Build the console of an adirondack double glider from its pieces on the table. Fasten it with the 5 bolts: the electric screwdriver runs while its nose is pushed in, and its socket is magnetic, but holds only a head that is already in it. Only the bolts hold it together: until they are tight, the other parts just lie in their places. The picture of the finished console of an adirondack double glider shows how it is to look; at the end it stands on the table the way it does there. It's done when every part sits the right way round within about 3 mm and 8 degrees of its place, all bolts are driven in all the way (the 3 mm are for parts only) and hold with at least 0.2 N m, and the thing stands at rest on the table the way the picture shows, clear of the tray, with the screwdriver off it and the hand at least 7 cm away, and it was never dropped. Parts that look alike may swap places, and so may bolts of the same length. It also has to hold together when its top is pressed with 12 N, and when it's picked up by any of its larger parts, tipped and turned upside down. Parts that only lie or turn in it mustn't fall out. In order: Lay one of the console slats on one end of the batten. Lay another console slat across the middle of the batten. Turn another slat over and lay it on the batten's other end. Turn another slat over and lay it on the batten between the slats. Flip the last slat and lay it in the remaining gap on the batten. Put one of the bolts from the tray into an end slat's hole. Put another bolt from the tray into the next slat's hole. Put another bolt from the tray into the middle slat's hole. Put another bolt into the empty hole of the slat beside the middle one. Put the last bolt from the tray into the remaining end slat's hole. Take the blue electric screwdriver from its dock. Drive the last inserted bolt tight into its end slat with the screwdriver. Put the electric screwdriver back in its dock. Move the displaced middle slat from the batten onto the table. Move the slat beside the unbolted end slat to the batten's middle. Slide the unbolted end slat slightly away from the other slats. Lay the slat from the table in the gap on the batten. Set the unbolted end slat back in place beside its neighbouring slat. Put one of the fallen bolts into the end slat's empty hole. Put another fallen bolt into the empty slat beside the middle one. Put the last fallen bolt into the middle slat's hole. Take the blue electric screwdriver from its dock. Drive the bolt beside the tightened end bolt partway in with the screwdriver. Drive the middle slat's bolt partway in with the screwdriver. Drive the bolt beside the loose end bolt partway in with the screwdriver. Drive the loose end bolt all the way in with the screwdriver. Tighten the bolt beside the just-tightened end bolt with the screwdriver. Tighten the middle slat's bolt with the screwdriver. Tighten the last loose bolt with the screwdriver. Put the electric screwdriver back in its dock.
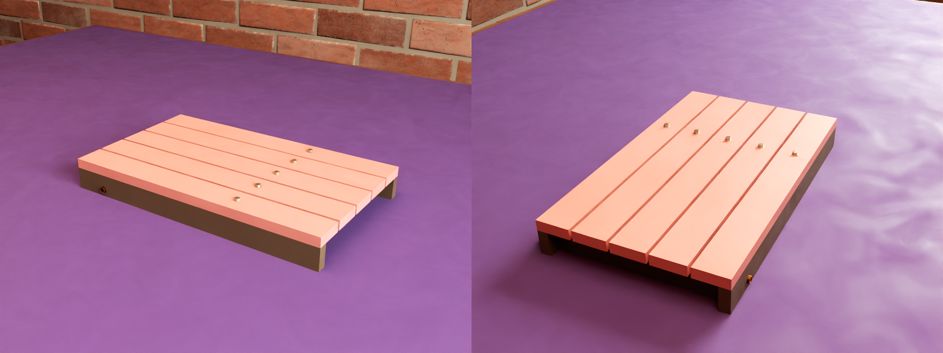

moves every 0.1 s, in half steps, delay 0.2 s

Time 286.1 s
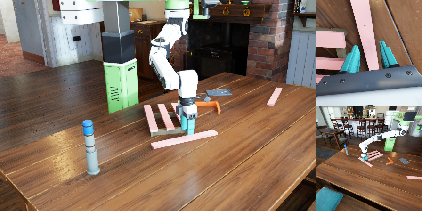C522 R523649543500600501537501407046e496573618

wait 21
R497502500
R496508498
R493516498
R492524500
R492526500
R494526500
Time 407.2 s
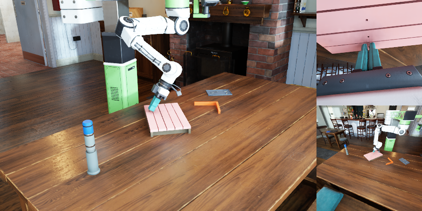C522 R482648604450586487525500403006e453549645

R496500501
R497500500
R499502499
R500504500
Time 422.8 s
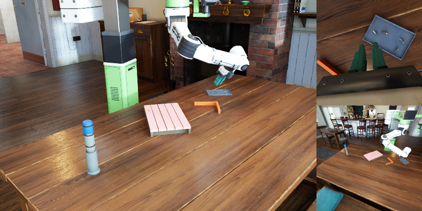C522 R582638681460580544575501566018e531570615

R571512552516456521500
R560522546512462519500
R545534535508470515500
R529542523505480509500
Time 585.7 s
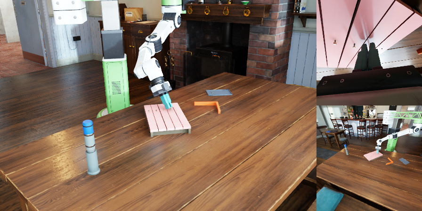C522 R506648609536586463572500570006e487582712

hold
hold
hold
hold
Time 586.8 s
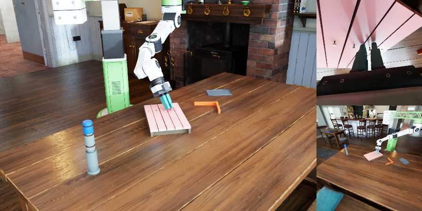C522 R506648609536586463572500570013e487582712

hold
hold
hold
hold
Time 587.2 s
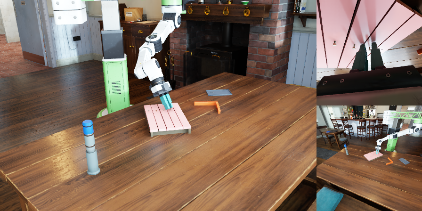C522 R506648609536586463572500570013e487582712

hold
hold
hold
hold
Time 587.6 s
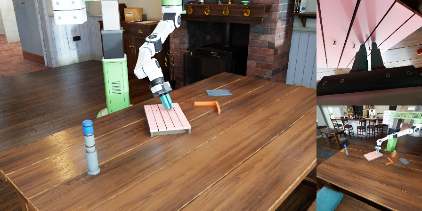C522 R506648609536586463572500570013e487582712

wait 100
R500496500
R500490500
R503484503501498501500
R514478512504496504500
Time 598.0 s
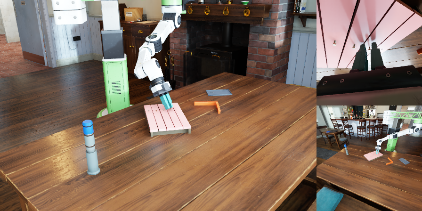C522 R506648609536586463572500570013e487582712

R524472524507496507505
R536472540514494512500
R547476555519490518500
R557484567520488522500
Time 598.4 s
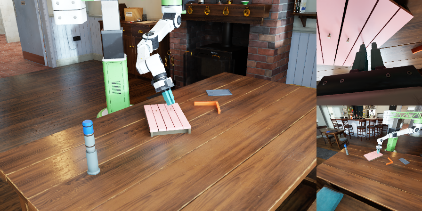C522 R510643613533588467570500571013e482578713

R561488571523488525500
R563490573524488527500
R561488571524488527500
R559490568524486527500
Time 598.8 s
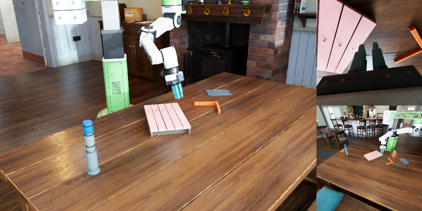C522 R522640627519597483564501577018e479569712

R563490567523486528500
R564490568521488529500
R563492573521488529500
R563496573520486528500e565490482
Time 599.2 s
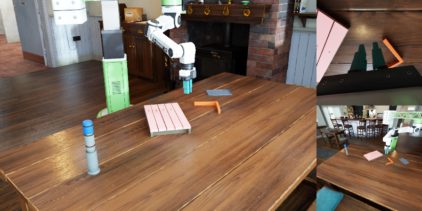C522 R534638642499600500556501583018e487560708

R563498570518486529500
R563500567518488529500
R562504565517488531500
R560498567517488531500
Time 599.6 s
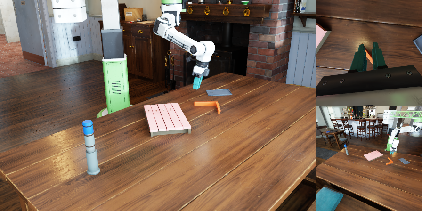C522 R547637657477597512548501588018e500556704

R563500567517488531500
R562504565515488532500
R562508563514488533500
R560508564513488532500
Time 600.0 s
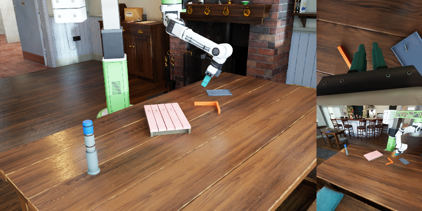C522 R561637671455587520540500592018e520557703

R559510563513488532500
R552516558511488530500
R547524549509490525500
R535532539506492519500e566546529
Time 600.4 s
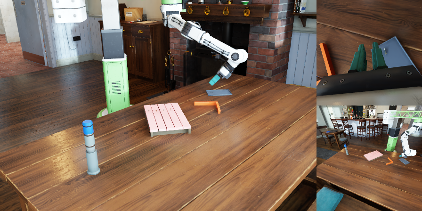C522 R573639685434571522531500595018e542563706

R524538527504494513500
R514540512
R506534503
R501528501500500500500
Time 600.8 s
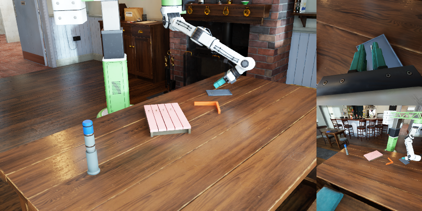C522 R580647692424562521526500597018e558573713

R500516500
R501506499
hold
hold
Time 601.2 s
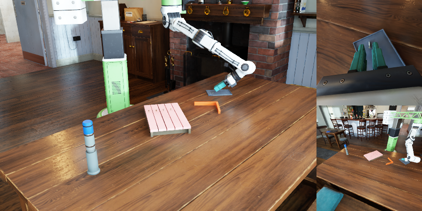C522 R580652692424561521526500596018e561577716

R500500500
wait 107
R499500501500500500494
R496502501
R493504501500502500500
R490506504500504500504
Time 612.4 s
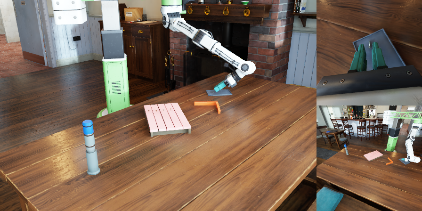C522 R580652692424561521526500597018e561578716

R487506504
R486506502500502500500
R486508502
R487510504
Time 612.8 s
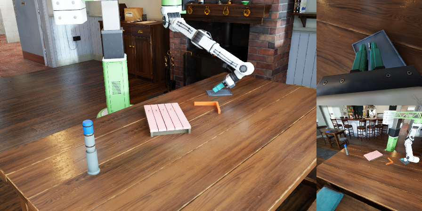C522 R578653693424561522528500596012e559578715

R490508504
R494506503
R496504501
R497504500
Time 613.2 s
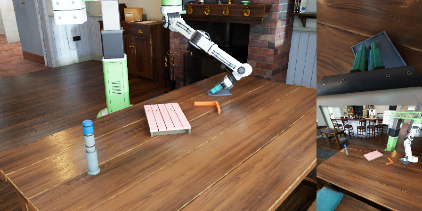C522 R576655694424561522528500596012e557578714

hold
hold
R500500500500500500488
hold
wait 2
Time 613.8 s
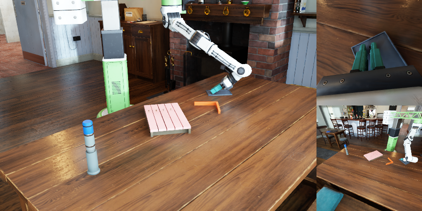C522 R575656693424561523529500596012e556579714

hold
hold
hold
hold
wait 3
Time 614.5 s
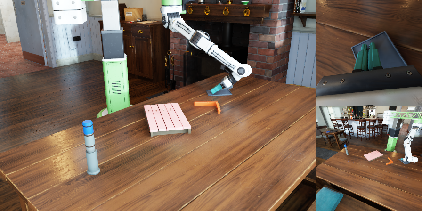C522 R575656693424561523528500596006e556579714

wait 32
R501498501
R500490500
R500478500
R499462499
R497450497
R491442490497502494500
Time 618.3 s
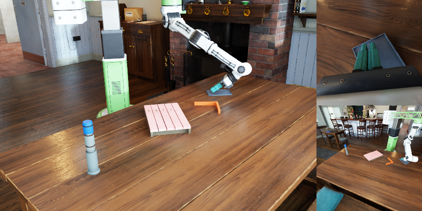C522 R575653694424561522528500596006e556577713

R481446479496506487500
R468456462494510481500
R457470447490510474500
R450482435487512468500
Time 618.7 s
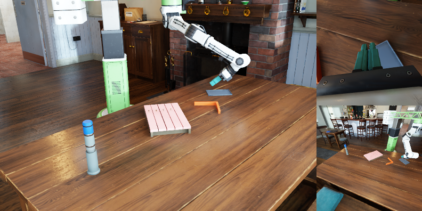C522 R573642690429567523531500595006e548568708

R444488429486514464500
R441492426485514462500
R440492425482514462500
R442494421482514462500
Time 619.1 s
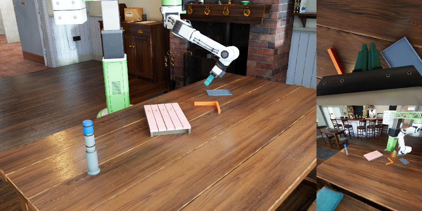C522 R562638676449583522540500592006e529560703

R440496419481514464500
R442498421479514465500
R445500421479514465500
R445504421476514465500
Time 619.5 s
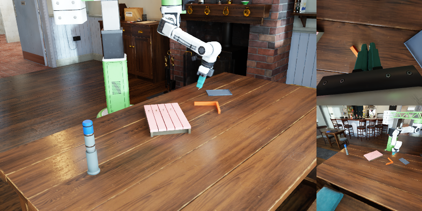C522 R549637659476596514549500587006e507556703

R442506421475514466500
R443506419475514466500
R445508418476514468500
R443510419475514469500
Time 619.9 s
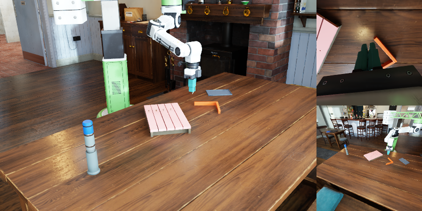C522 R537638642502600498558500581006e490559707

R440512419472514469500
R440516419472512469500
R447518424475512472500
R457518437478510479500
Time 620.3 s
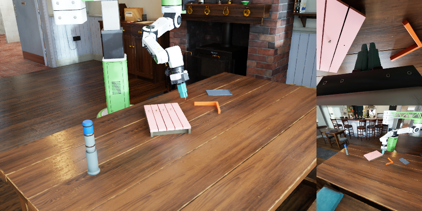C522 R525640624524595479566500575006e481568711

R467516454484508485500
R482514474490506492500
R493512490496502496500
R500506497
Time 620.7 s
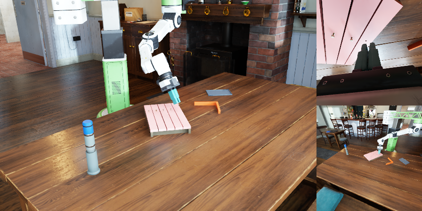C522 R516643612536586465571500570006e482578713

hold
hold
hold
hold
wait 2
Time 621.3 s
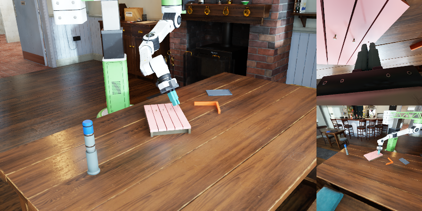C522 R516644611537586463571499570006e483580713

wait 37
R499502499
R500506497
R500510497
R500510497499500501500
R499508499
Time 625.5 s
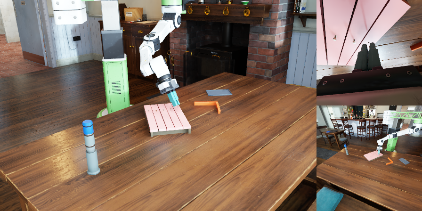C522 R516645611537586464571499570006e484580713

R500508500
R499506499
R501504499
hold
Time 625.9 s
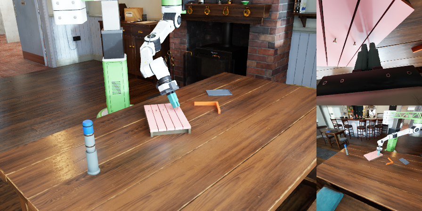C522 R516647610536586463571500570006e485581713

R501504501
hold
R500504503
hold
R497504503
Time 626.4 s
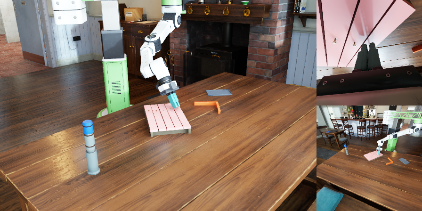C522 R516647610536585463571500570006e485582713

R497504500
hold
R500504500
hold
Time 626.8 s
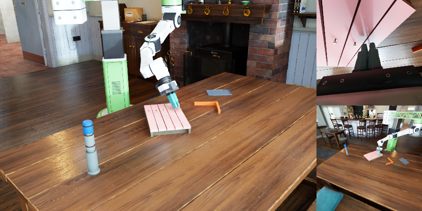C522 R516647610537585463571500570006e485582713

hold
R500506500
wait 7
R499502501
R499498501
hold
hold
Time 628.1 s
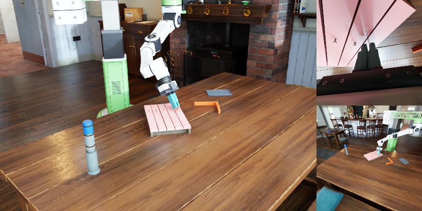C522 R515647610537585463571500570006e486582713

R501500499
R501502499
R501502501
hold
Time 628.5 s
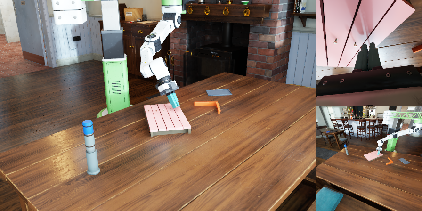C522 R515647610536586463571500570006e486582712

R497502503
hold
R497502500
R499502499
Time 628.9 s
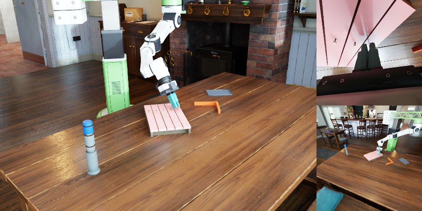C522 R515647610536585463571500570006e485582713

hold
R501504499
hold
R503504500
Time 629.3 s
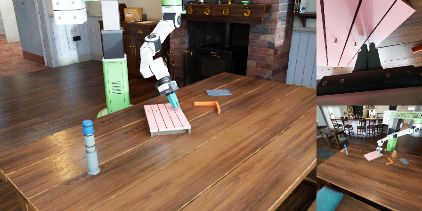C522 R515647610537585463571500570006e486582712

R501506501
hold
R501508501
hold
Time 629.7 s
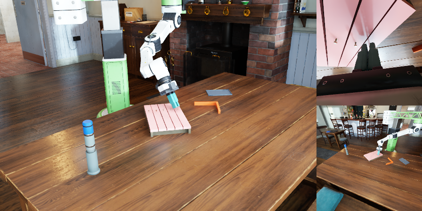C522 R515647610536585463571500570006e485582713

hold
hold
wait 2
R501506501
R503502500
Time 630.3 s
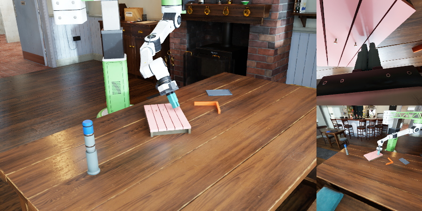C522 R515647610537585462571500570006e485582713

R503500500
hold
hold
R501502501
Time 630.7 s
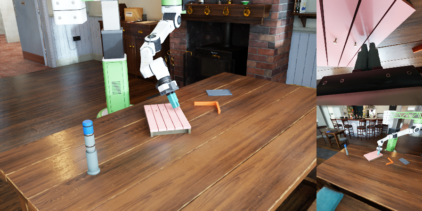C522 R515647610536586463571500570006e486582712

hold
hold
R500504503
R499504501
hold
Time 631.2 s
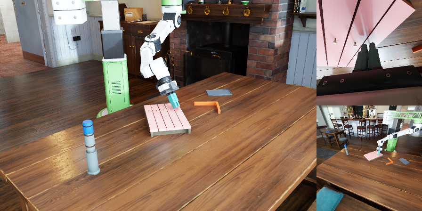C522 R516647610536585463571500570006e485582713

R499504499
R500504497
R501504499
R503504500
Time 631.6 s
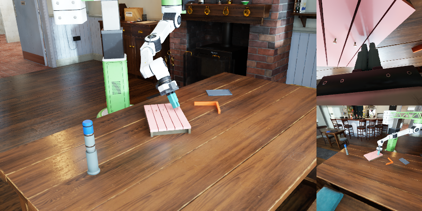C522 R516647610537585463571500570006e486582712

hold
hold
R501506501
hold
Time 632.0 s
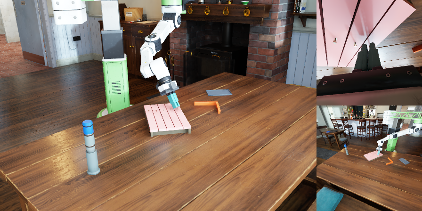C522 R516647610536585463571500570006e486582712

hold
hold
hold
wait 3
R500504503
